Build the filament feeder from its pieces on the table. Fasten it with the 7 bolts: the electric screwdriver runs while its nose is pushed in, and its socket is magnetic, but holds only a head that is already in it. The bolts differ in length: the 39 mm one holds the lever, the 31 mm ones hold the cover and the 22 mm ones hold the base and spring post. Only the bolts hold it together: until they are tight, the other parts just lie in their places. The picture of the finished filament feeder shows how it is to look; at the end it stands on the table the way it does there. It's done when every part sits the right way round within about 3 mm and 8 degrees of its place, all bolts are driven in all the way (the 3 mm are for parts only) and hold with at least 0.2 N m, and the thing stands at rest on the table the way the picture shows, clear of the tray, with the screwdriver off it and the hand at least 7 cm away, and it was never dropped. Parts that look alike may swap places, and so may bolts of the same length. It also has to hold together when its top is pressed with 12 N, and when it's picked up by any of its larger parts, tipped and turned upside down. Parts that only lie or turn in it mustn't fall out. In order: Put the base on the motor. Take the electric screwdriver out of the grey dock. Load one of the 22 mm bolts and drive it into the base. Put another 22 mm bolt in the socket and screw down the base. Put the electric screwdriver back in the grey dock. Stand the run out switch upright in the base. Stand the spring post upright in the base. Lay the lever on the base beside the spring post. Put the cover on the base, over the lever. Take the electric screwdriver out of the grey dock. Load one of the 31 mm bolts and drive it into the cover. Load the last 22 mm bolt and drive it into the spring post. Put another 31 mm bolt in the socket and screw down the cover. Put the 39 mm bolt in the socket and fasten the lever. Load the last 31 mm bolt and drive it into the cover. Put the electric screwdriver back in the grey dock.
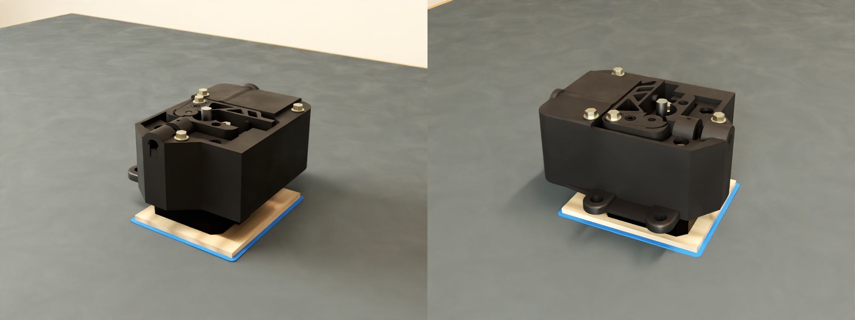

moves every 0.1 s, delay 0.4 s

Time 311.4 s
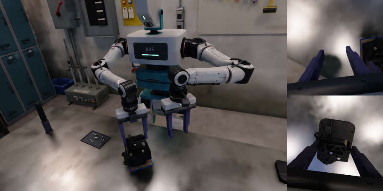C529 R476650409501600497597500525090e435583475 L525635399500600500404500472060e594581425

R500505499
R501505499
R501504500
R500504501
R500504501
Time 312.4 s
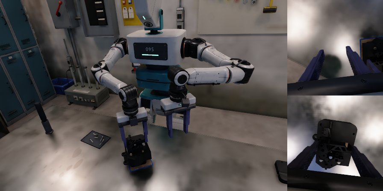C529 R476655410501600496597500525090e435586476 L525635399500600500404500472060e594581425

R500502500
R500502500
R501503500
hold
R500500500500500500500
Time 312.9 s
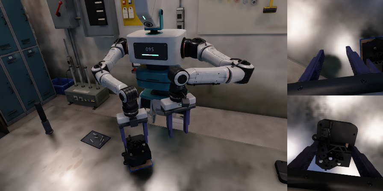C529 R476656409501600496597500525090e435587476 L525635399500600499404500472060e594581425

hold
hold
hold
hold
hold
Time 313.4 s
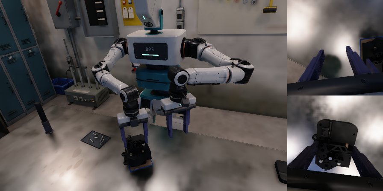C529 R476656409500600496597501525090e435587475 L525635399500600500404500472060e594581425

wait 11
R500500500500500500514
R500500500500500500509
hold
hold
hold
hold
hold
hold
hold
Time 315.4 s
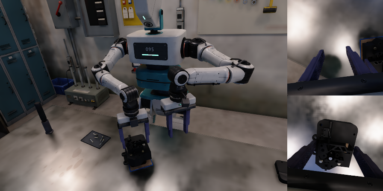C529 R476656409500600496597501525100e435587475 L525635399500600500404500472060e594581425

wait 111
R500497500 L501498500500499500500
R500493500 L503496499499497499540
R500488501 L510493497498493499540
R499485503 L519490495498490498540
R497479510 L531492491498488498540
R493474519501499500500 L541496487497488498540
R490474528 L547501486497489497540
R487478536 L548505488498490497523
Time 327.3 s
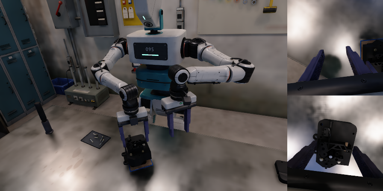C529 R476653410500600496597501525099e435585475 L527633398501600498406500467060e595580426

R484484541502500499500 L548507488498491498500
R483488542 L547508487498492498500
R483490543 L547509487498492498500
R483492544 L547510487499492498500
R483493544502500500500 L546510487498493498500
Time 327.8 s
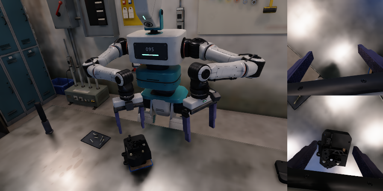C529 R471641422500600496597501526099e421581480 L550632393506600494415502447125e609578433

R484493543 L546511486498493498500
R484495543503499500500 L546512486498493499500
R484498543 L546514487498493499500
R485501540 L545514487498493498500
R487502536 L545514486498492498500
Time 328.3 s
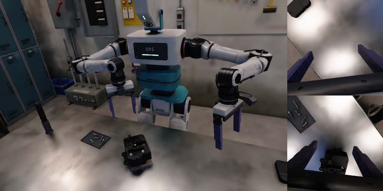C529 R461635445501600497597500526099e403580494 L576637387511599492424503435125e622577443

R490504527502500500500 L545515486498492498500
R494505517 L545515487498493498500
R498503508 L544516486498492498500
R499501503 L544516486498491498500
R500500501501500500500 L543518487497491498500
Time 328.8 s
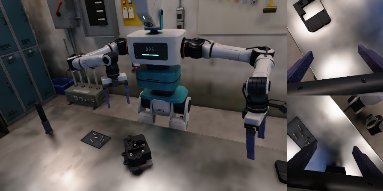C529 R453634465501600498596500527099e391581510 L599644381514599491433503426125e629577451

R500500500 L542520488497490497500
L536521490497489497500
L528521491497489497500
L520517494497491497500
L510511497498494498500
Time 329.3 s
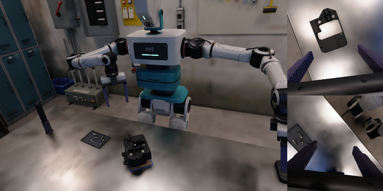C529 R450635472501600500596499527099e389581514 L627654374519598491447502415125e630578452

L504505499
L501502500499499500500
hold
L499500500500500500500
hold
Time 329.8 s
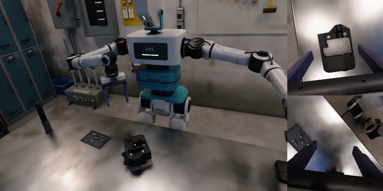C529 R450635471501600500596499527099e389581514 L641664371525596491463501407125e627581449

hold
hold
hold
hold
hold
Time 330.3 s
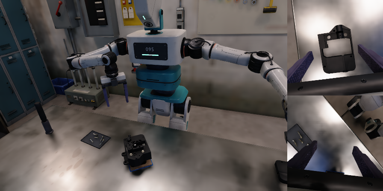C529 R450635471501600500596499527099e389581514 L641664371525596491464500407125e627581449

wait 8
L500501500
L499507499
L498514498500499501500e495501495
L499520498
L502521497500500501500
L503518499
L503511499
L502505499
hold
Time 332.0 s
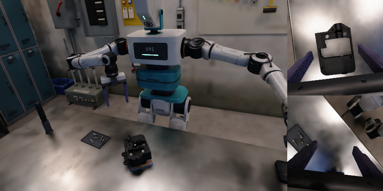C529 R450635471501600500596499527099e389581514 L641670370524597491465500407125e625582447

hold
L500499500500500500472
hold
L500500500
hold
L500500500
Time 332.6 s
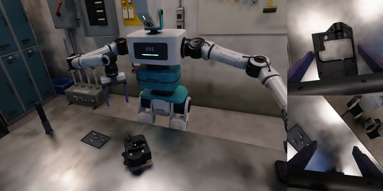C529 R450635471501600500596499527099e389581514 L642675369523597491464500407125e623585445

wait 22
L500499500
R497497500 L500495500
R493494499 L499489500
R485492498 L493482502500504500500
R476492496 L485477504500508500500
R468497494 L473477508500510500500
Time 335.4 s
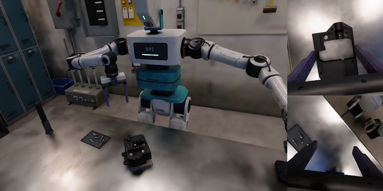C529 R450635471501600500596499527099e389581514 L642675369523597491464500407106e623585446

R463503493 L461480510500511500500
R465506494 L455483511500510500500
R470507495 L453485512500508500500
R480506496 L452487513501507500500
R488505498 L452488514501507500500
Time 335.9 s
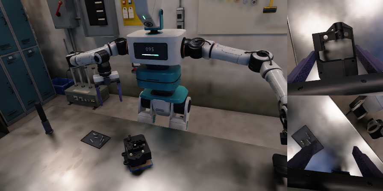C529 R440632469501600500596499527099e386579520 L635666371523597488455500411106e628580450

R495503499 L451489514500507501500
L452489513500506501500
L452490513501506500500
L452490512501506500500
L453490513500505500500
